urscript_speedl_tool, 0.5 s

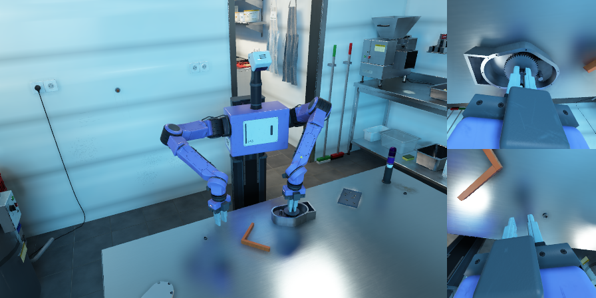R -57 877 1095, 1 100 1, -74 1 -68, 26. L 281 891 1183, -3 100 5, -99 -3 -13, 11. Base. Camera 964, -2 43 90, 100 5 0

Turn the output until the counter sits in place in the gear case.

speedl(in_tool([0.000, 0.000, 0.000, 0.00, 0.00, 0.00]), a=5) # right
rq_move(184) # right
speedl(in_tool([0.001, 0.000, -0.001, 0.04, -0.04, 1.08]), a=5) # left
rq_move(255) # left
set_base([0.000, 0.000, 0.000])
